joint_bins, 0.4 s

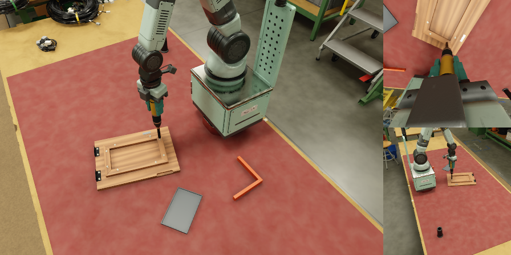R joints 4 18 5 140 -5 22 -17, 302 -30 967, 0 -1 -100, 36 -93 1, 32. Camera 552 655 1690, -33 -57 -76, -86 51 -1

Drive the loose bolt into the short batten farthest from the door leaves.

128 130 128 128 128 126 128 0
